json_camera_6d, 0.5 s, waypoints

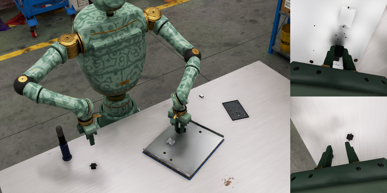R -260 206 1712, 6 76 65, 50 54 -68, 36. L 176 171 1857, 5 77 64, -77 -37 51, 22. Base. Camera 1380, -5 -77 -64
{"right": {"position": [-0.260, 0.206, 1.712], "rotation": [0.864, -0.363, 0.348, 0.499, 0.542, -0.675], "gripper": 0.036}, "left": {"position": [0.176, 0.171, 1.857], "rotation": [-0.633, 0.520, -0.574, -0.773, -0.375, 0.512], "gripper": 0.022}, "base": [0.000, 0.000, 0.000]}

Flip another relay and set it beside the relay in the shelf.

{"right": {"position": [-0.261, 0.207, 1.713], "rotation": [0.864, -0.363, 0.348, 0.500, 0.542, -0.676], "gripper": 0.036}, "left": {"position": [0.177, 0.177, 1.862], "rotation": [-0.632, 0.520, -0.575, -0.773, -0.375, 0.512], "gripper": 0.017}, "base": [0.000, 0.000, 0.000]}
